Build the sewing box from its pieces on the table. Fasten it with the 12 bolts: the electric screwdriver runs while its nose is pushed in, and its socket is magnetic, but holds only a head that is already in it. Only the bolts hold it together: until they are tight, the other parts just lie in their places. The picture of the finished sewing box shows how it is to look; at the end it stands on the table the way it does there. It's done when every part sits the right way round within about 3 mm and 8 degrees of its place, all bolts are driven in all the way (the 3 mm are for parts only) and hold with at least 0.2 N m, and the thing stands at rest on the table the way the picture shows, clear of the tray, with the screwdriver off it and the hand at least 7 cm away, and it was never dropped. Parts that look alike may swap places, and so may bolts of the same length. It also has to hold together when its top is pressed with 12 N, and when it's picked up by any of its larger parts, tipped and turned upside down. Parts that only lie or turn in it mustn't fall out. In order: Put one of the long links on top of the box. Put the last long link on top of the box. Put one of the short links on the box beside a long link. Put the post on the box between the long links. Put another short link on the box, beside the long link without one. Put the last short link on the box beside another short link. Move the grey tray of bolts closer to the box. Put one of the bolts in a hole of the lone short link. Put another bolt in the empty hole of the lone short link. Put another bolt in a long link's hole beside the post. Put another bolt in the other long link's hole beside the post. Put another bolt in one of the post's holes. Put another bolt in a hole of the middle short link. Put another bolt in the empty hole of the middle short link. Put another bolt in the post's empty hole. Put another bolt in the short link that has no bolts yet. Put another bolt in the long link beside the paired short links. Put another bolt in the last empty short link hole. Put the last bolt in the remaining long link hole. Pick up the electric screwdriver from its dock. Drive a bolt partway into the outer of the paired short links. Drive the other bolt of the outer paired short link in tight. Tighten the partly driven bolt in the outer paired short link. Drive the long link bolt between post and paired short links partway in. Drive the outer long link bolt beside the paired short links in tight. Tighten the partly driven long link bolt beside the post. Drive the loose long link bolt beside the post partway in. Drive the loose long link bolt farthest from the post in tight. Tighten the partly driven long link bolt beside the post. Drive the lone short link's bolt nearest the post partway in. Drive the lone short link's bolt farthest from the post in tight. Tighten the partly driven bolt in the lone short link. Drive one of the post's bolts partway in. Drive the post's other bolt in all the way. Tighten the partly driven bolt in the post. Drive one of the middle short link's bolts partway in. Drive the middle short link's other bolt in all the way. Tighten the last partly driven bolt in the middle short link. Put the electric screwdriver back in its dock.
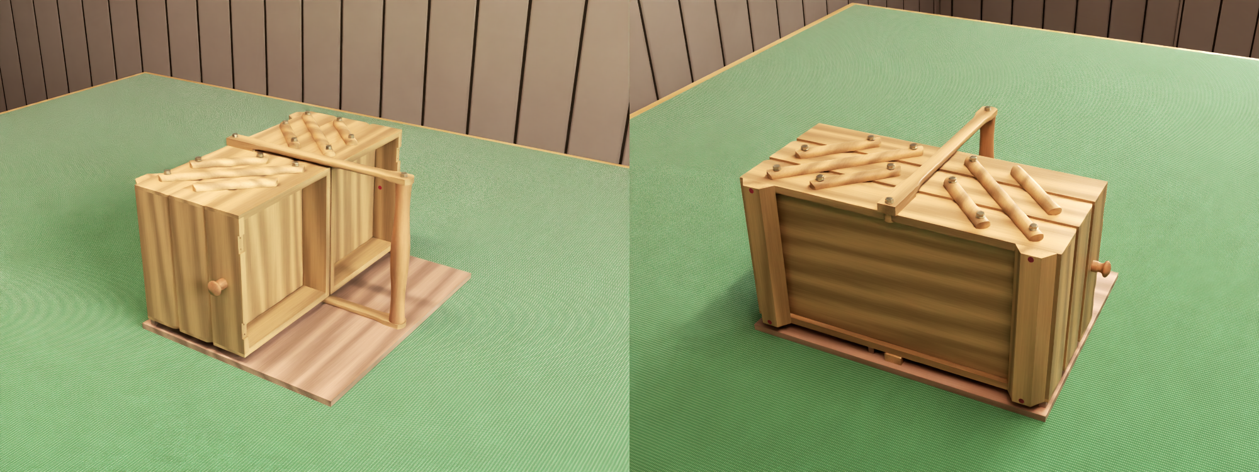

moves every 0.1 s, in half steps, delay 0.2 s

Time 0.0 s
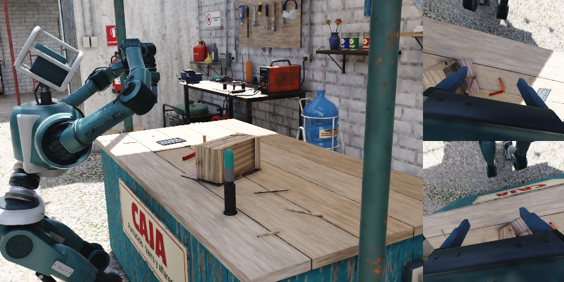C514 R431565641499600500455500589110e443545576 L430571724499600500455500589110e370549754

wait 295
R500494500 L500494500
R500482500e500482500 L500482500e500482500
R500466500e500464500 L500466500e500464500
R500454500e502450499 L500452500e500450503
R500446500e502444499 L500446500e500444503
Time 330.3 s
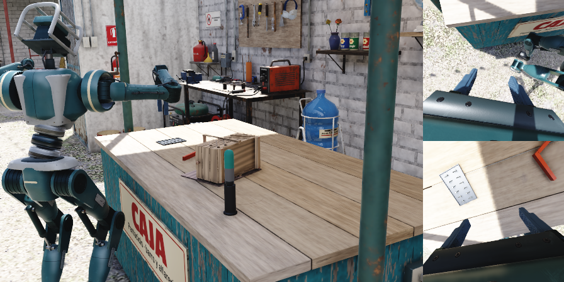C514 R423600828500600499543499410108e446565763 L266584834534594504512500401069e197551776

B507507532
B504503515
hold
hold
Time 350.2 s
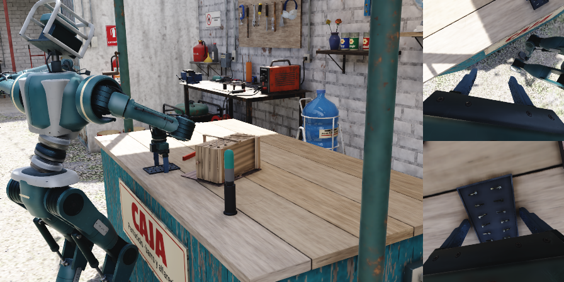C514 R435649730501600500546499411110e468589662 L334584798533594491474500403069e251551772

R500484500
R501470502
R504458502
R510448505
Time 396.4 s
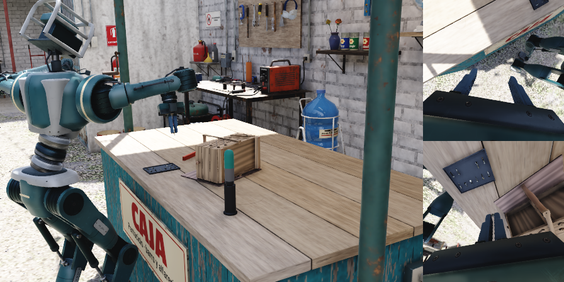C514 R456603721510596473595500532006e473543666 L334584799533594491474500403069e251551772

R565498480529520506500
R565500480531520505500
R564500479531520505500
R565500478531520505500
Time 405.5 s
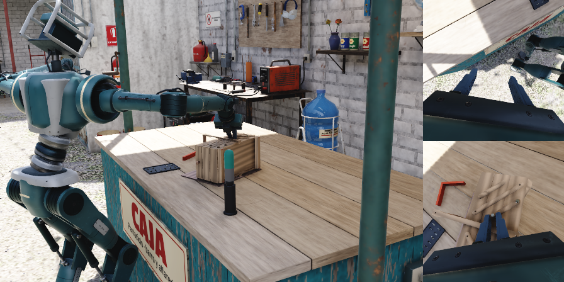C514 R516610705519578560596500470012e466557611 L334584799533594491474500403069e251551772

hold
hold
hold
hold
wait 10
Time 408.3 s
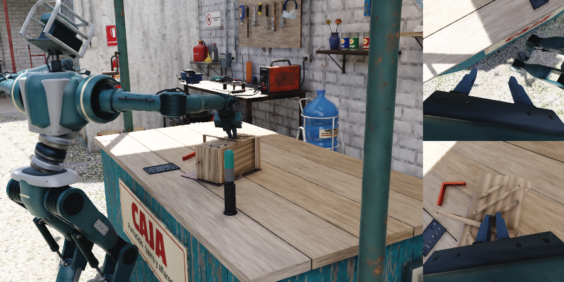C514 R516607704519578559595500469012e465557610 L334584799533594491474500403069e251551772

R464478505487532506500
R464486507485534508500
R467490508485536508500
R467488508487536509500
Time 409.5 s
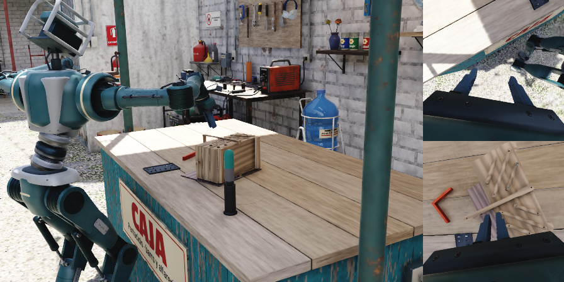C514 R493597709530594517550499414012e472552624 L334584799533594491474500403069e251550772

R460498509493536514500e507480536
R458504510493536517500
R461498513496534517500
R460500511498534515500
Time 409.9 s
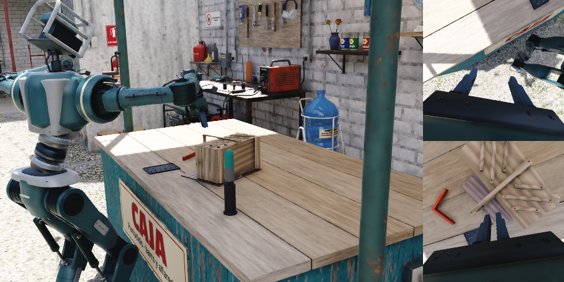C514 R485597711523597505527499404012e474549632 L334584798533594491474500403069e252552772

R460502511498534515500
R458500513499534517500
R457500514499534517500
R457500514500536516500
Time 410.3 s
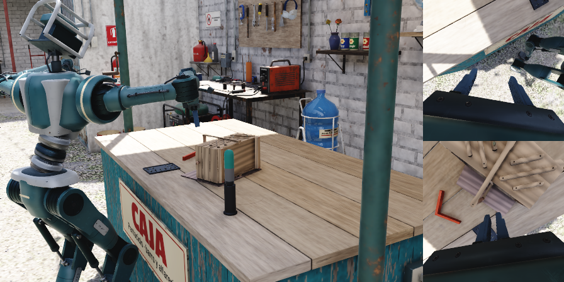C514 R477597714512599499503499400012e475548638 L334584799533594491474500403069e252552772

R459502514502534514500
R459506514503534516500
R458514516503534516500
R458524516505534514500
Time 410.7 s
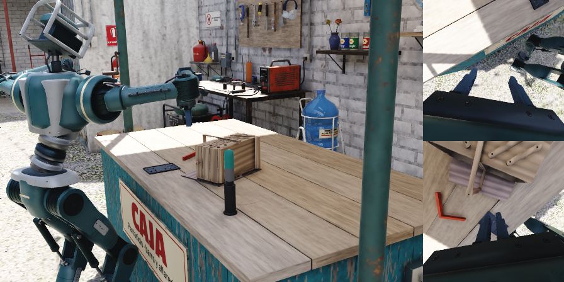C514 R469597717501600499477499403012e475547641 L334584799533594491474500403069e252552772

R458534516506534516500
R459542514508536515500
R459550514508536515500
R461558516509534513500
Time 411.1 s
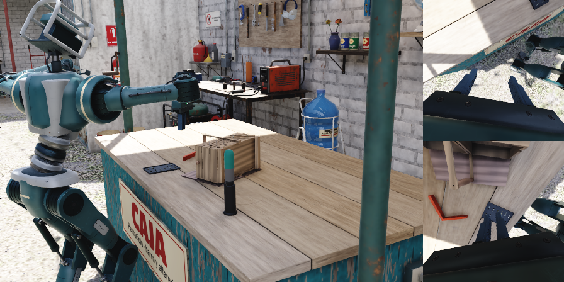C514 R460604721490599504453499411012e475550642 L334584799533594491474500403069e252552772

R462562517509534513500
R462566517511534512500e500518497
R461570516512534511500 Le499492498
R461570516512534511500
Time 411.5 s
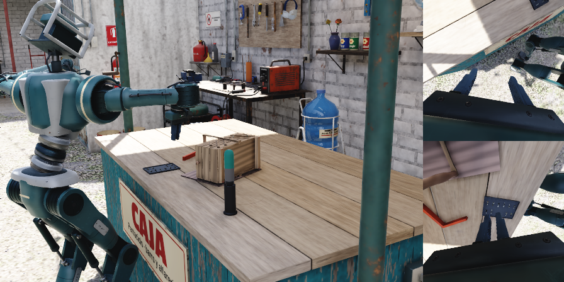C514 R453616724483598513433499426012e476554641 L334584799533594491474500403069e252552772

R461570516513536512500
R468560515511530509500
R479540510508520506500
R490524506504510502500
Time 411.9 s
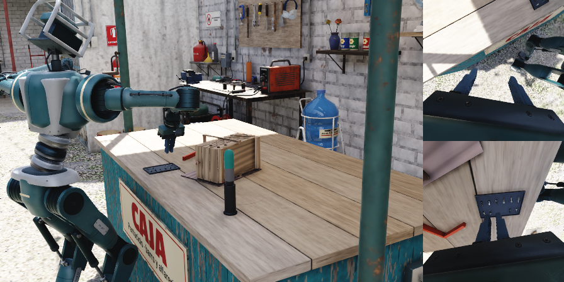C514 R445631728481595526417498444012e476559642 L334584799533594491474500403069e251551772

R493518504503506500500
R493516504503506500500
R488518505504504502500e497526497
R487516506504504502500e492560488
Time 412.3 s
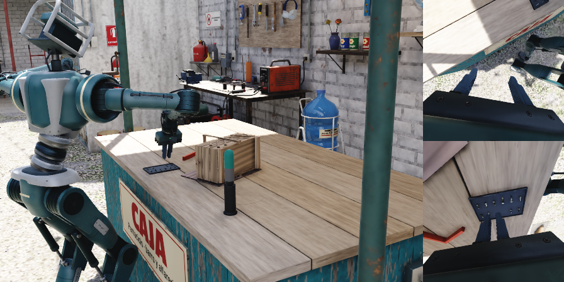C514 R443635729482594529414499450012e476561643 L334584799533594491475500403069e251551772

R494518502501506502500e486578478
R502522499500506500500e487560482
R503526497
R500518500
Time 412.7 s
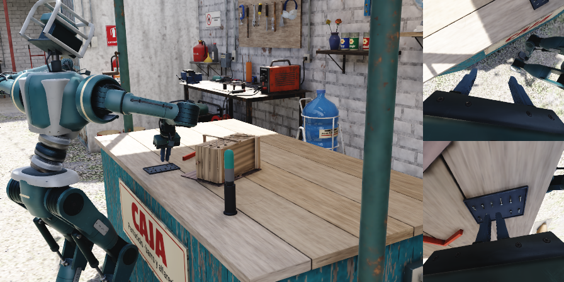C514 R442639729482593531412499453012e473574640 L335584799533594491474500403069e251551772

hold
hold
R500500500
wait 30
R500502500504500502500
R500504500510500505500
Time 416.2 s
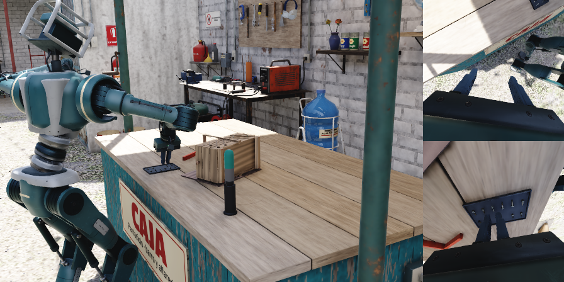C514 R442641729482593532412499453012e473575640 L334584799533594491474500403069e251552772

R499506498516500510500
R499508498523500514500
R500510500530500516500
R502510499533500516500
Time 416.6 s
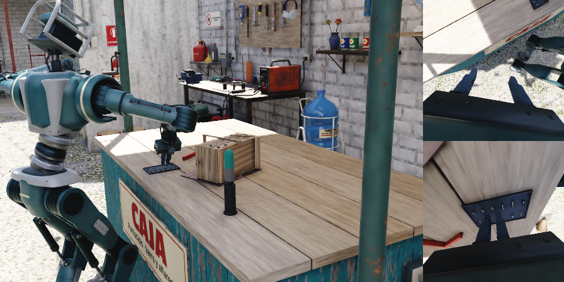C514 R442642729476588542412499453012e472575634 L334584799533594491474500403069e251552772

R503510497529500515500
R503510497520500511500
R502512499511502506500
R500514500
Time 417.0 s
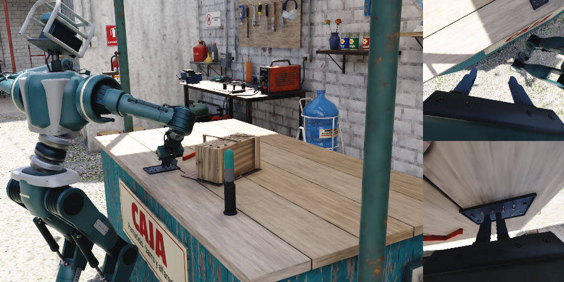C514 R442644729468575558412499453012e471574627 L334584798533594491474500403069e251552772

R497512500
hold
R500502500500500500488
hold
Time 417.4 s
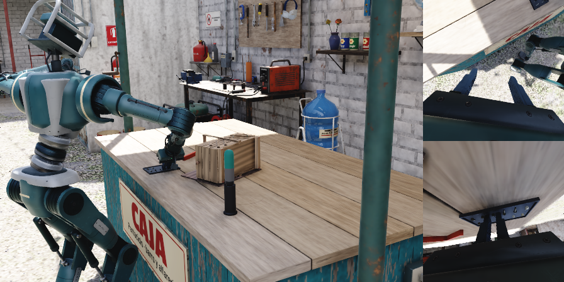C514 R442646729468574560411499453012e470575627 L334584798533594491474500403069e251551772

hold
hold
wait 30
R499492498
R500480497497498500500
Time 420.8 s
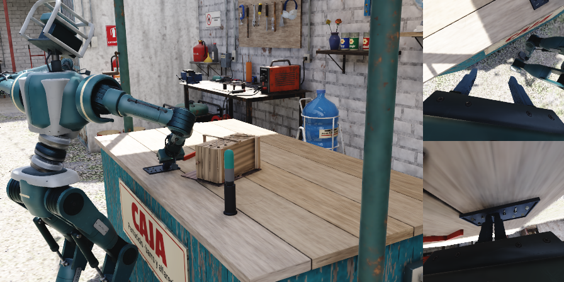C514 R442646729468573560411499453006e470575627 L334584798533594491474500403069e251551772

R507456496493494495500
R516442491488490492500
R528440486481486487500
R534446481477482486500
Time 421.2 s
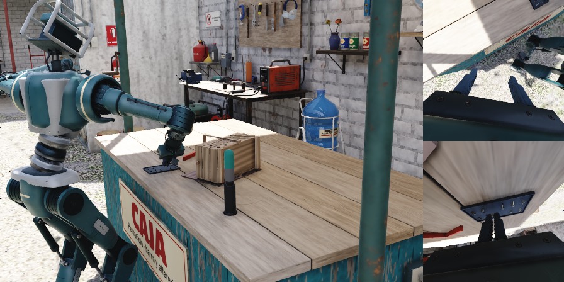C514 R444638727468577555413500450006e471572626 L334584799533594491474500403069e251552772

R538450480474480483500
R541454480474480483500
R541458480473480481500
R541462480474480480500
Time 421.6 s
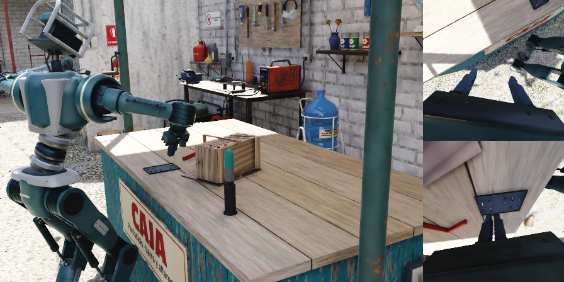C514 R451628723471589536421499439006e472567628 L334584799533594491474500403069e251551772

R541472480476480479500
R540480481477482477500
R541488483477482477500
R542492482479480476500
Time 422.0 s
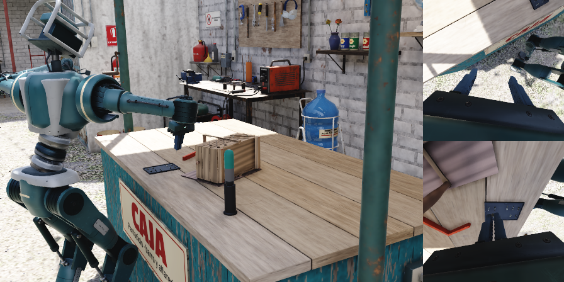C514 R459621719481597517430499429006e474566633 L334584799533594491474500403069e251551772

R542490482480480475500
R541486483480480475500
R542478484480480475500
R542472484482480473500e504482517
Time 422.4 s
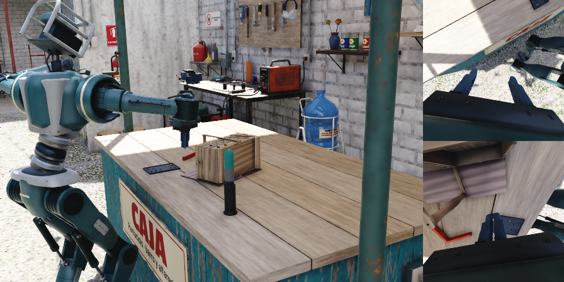C514 R468619716497600500441499419006e475565638 L334584798533594491474500403069e251551772

R544470483483482472500
R545468485485482471500
R545466485486480472500
R543464486486480472500
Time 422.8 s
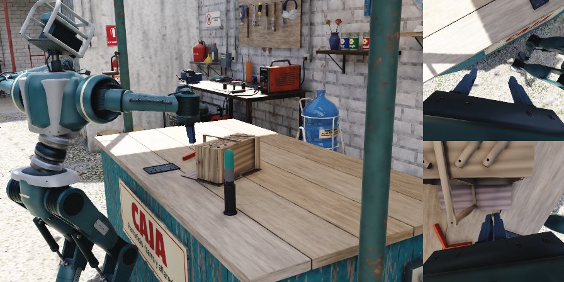C514 R477613712518598489453499412006e475562641 L334584798533594491475500403069e251552772

R545466485488480471500
R543468486488480471500
R541466486489480470500
R542466487489482470500
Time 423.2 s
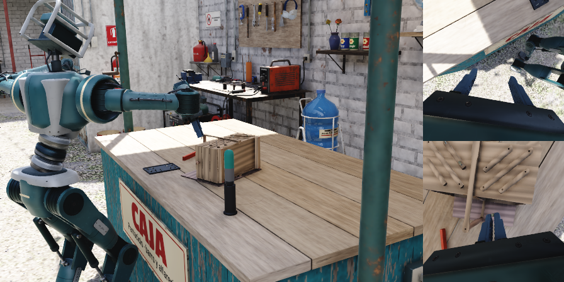C514 R485607709539591485466499406006e476560641 L334584799533594491474500403069e252552772

R540478489492482470500
R537494491495484476500
R524510495497488484500
R510520496
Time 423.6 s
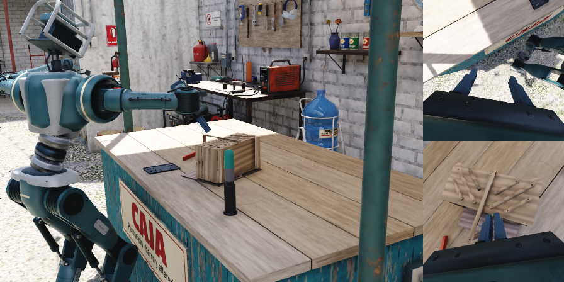C514 R494602707559580486478499402006e475559638 L334584799533594491474500403069e252552772

R502516499500500497500
R500506500
R498502501500500500500
hold
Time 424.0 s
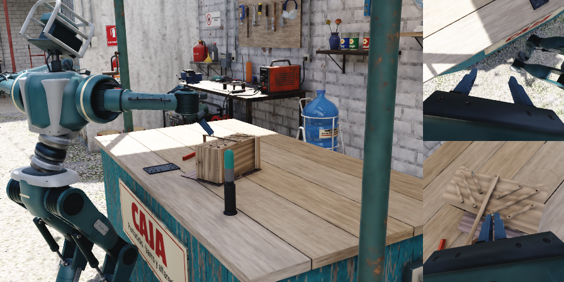C514 R495605706562578487480499402006e475560637 L334584799533594491474500403069e252552772

R500500500
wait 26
R504502499
R509502498
R511504498
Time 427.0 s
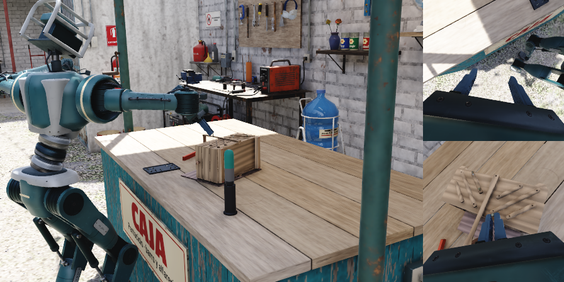C514 R495605706562578487480499402006e475560637 L334584799533594491474500403069e252552772

R511506501
R510506499
R508504501
R507504499
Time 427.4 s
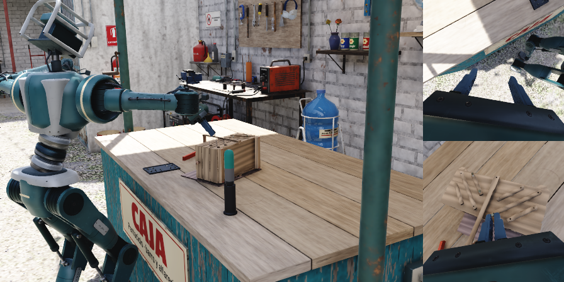C514 R497606706561578487480499402006e475560637 L334584799533594491474500403069e252552772

R506504500
R506506500
R503508500
R501508502
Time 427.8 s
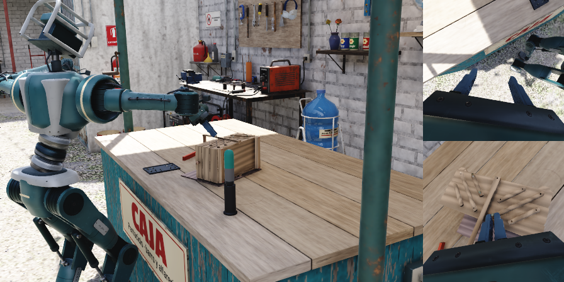C514 R499607706562578487480499402006e475560637 L334584799533594491474500403069e252552772

R501508502
R500500500
hold
hold
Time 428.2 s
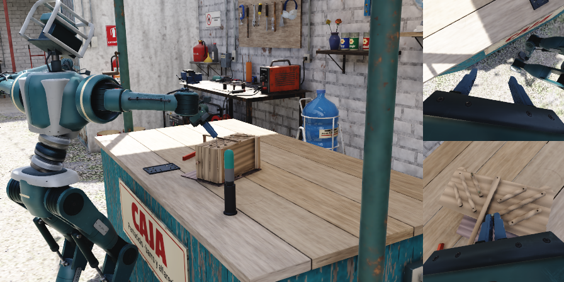C514 R499609706562578486480499402006e475561637 L334584798533594491474500403069e252552772

hold
hold
hold
hold
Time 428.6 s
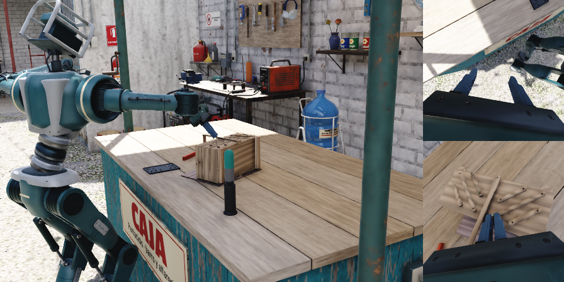C514 R499608706562578487480499402006e475560636 L334584799533594491474500403069e252552772

hold
hold
hold
hold
hold
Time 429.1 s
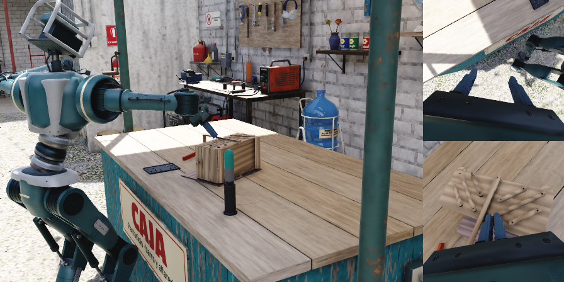C514 R499608706562578487480499402006e475560636 L334584799533594491474500403069e252552772

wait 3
R500498500
hold
R502498499
hold
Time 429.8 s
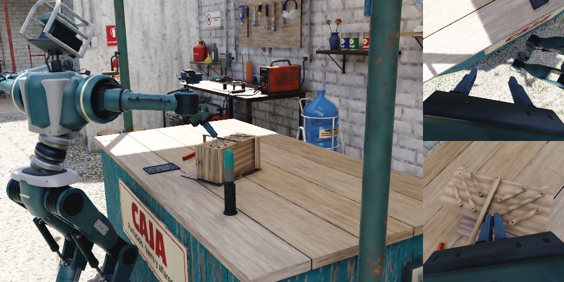C514 R499608706562578487480499402006e475560636 L334584799533594491474500403069e252552772

hold
R500502500
R500504500
R500508500
R500508500
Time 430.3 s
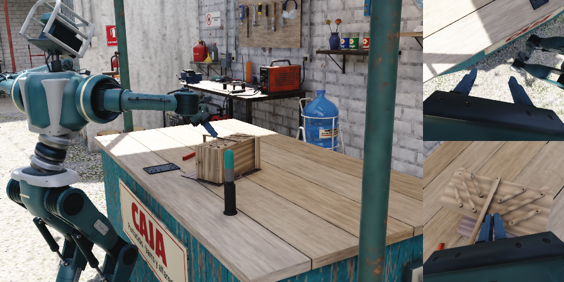C514 R499608706562578487480499402006e475560636 L334584799533594491474500403069e252552772

R502508499
R500508500
R499506498
hold
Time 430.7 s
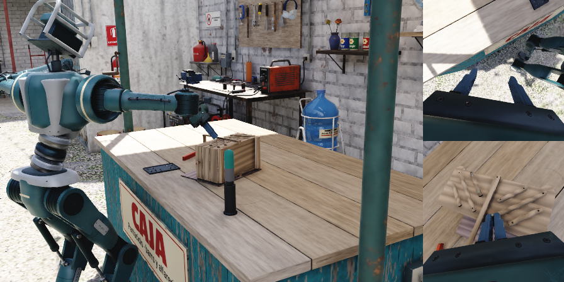C514 R499609706562578487480499402006e475561636 L334584799533594491474500403069e252552772

hold
hold
hold
hold
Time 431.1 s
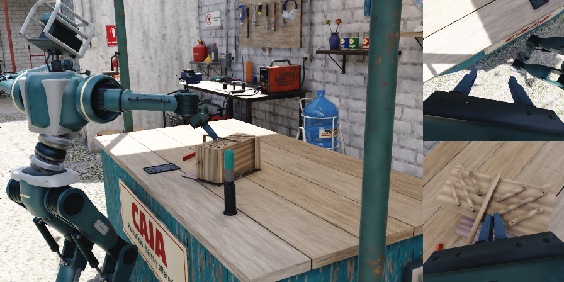C514 R499610705562578487480499402006e475561636 L334584799533594491474500403069e252552772

hold
hold
hold
hold
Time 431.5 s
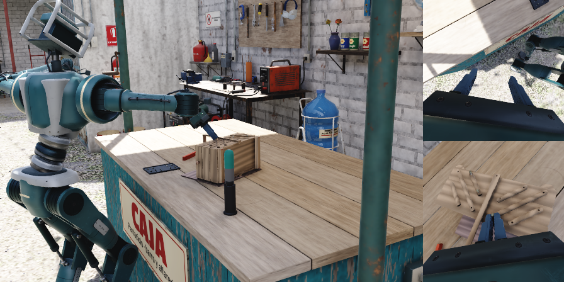C514 R499610705562578487480499402006e475561636 L334584799533594491474500403069e252552772

hold
hold
R500500500500500500515
R500500500500500500506
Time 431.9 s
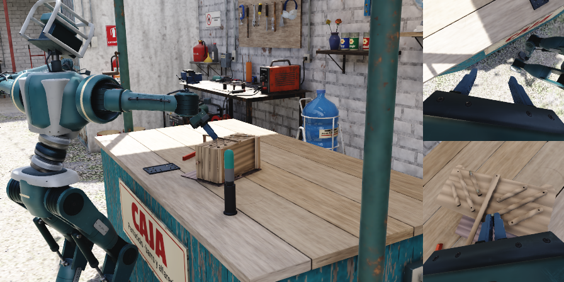C514 R499610705562578487480499402006e475561636 L334584799533594491474500403069e252552772

hold
hold
hold
hold
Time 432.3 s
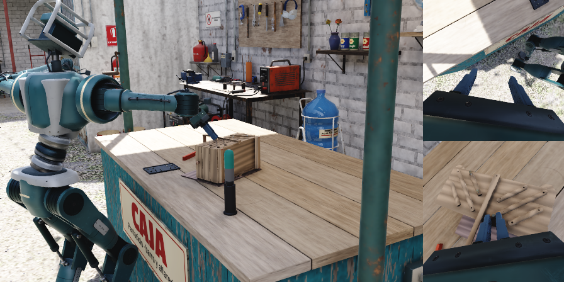C514 R499610705562578487480499402012e475561636 L334584799533594491474500403069e252552772

hold
hold
hold
hold
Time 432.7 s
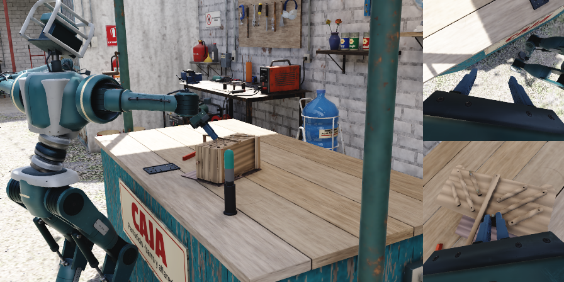C514 R499610705562578487480499402012e475561636 L334584799533594491474500403069e252552772

hold
hold
hold
hold
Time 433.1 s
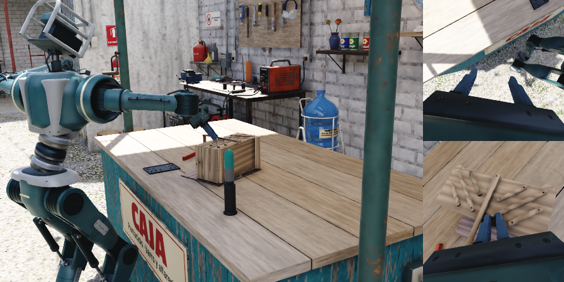C514 R499610705562578487480499402012e475561636 L334584799533594491474500403069e252552772

hold
hold
hold
hold
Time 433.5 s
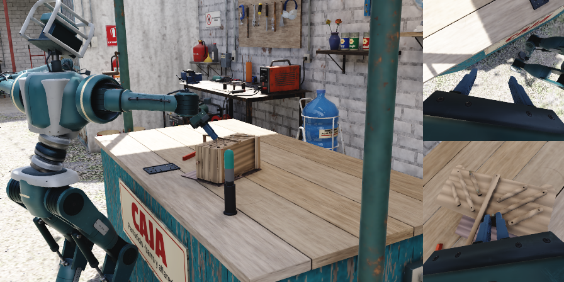C514 R499610705562578487480499402012e475561636 L334584799533594491474500403069e252552772

hold
hold
hold
hold
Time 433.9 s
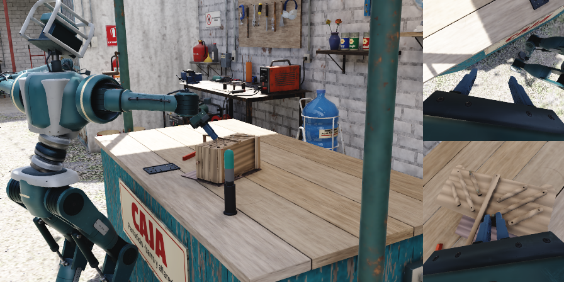C514 R499610705562578487480499402012e475561636 L334584799533594491474500403069e252552772

hold
hold
hold
hold
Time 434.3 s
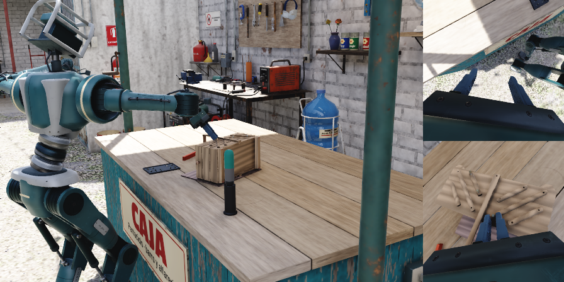C514 R499610705562578487480499402012e475561636 L334584799533594491474500403069e252552772

hold
hold
hold
hold
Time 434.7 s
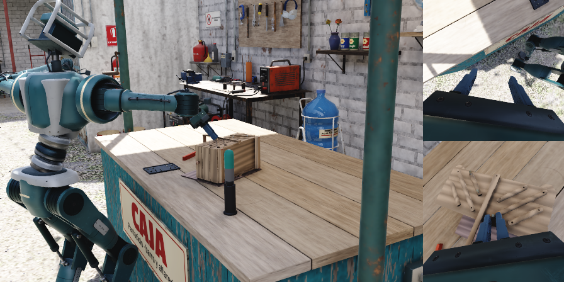C514 R499610705562578487480499402012e475561636 L334584799533594491474500403069e252552772

hold
hold
hold
hold
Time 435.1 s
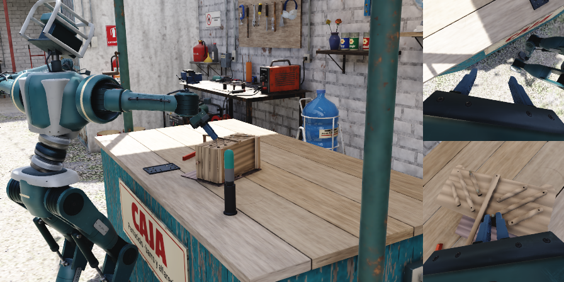C514 R499610705562578487480499402012e475561636 L334584799533594491474500403069e252552772

hold
hold
hold
hold
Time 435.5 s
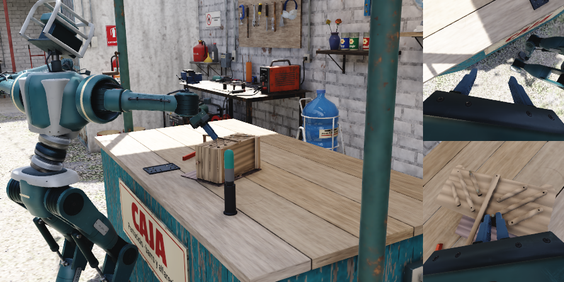C514 R499610705562578487480499402012e475561636 L334584799533594491474500403069e252552772

hold
hold
hold
hold
